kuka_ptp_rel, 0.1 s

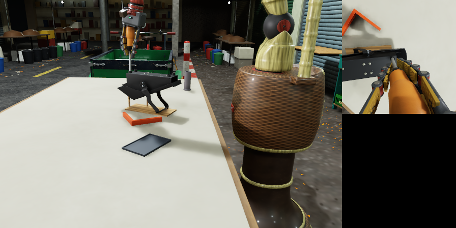R joints -3 16 23 86 -7 43 122, 685 17 264, 20 -7 -98, 89 -40 21, 31. Torso joints 215. Base. Camera 455 1288 400, 3 -95 -31, -100 -3 1

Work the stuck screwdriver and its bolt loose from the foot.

PTP_REL {A1 0.01, A2 0.21, A3 -0.30, A4 0.13, A5 0.00, A6 -0.03, A7 -0.01}
GRIP(6.1)
